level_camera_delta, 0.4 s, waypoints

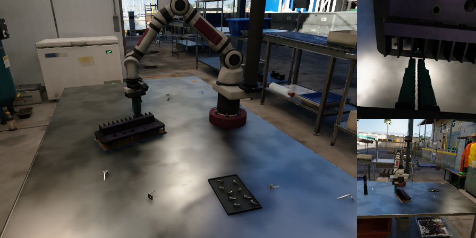R -191 428 1023, 0 100 0, -83 0 -56, 3. Camera 480, -1 40 92, 100 2 0

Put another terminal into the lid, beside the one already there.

R502500497500500500504
